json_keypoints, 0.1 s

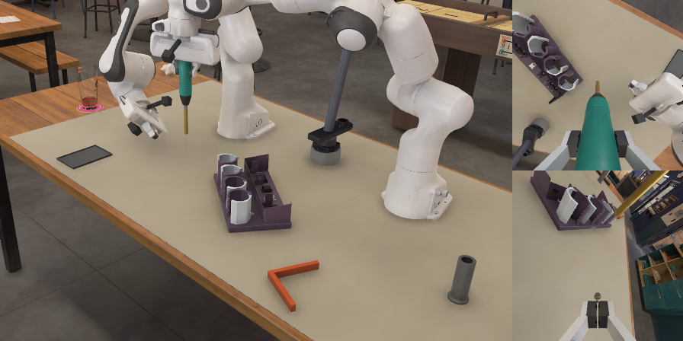R 456 -326 115, 16 89 -43, 75 18 64, 2. L 431 -199 345, 2 1 -100, 37 -93 0, 36. Camera 1479 1068 888, -65 -61 -46, -70 72 4
{"right": {"points": [437.2, -432.3, 166.7, 448.3, -327.6, 108.0, 464.5, -323.8, 121.9]}, "left": {"points": [429.0, -199.7, 465.4, 441.3, -224.4, 345.3, 420.4, -172.6, 345.5]}}

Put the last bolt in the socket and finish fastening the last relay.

{"right": {"points": [425.4, -413.9, 160.4, 435.6, -302.9, 114.7, 453.7, -303.0, 123.0]}, "left": {"points": [429.1, -199.7, 466.6, 439.6, -220.0, 346.5, 422.4, -177.1, 346.7]}}
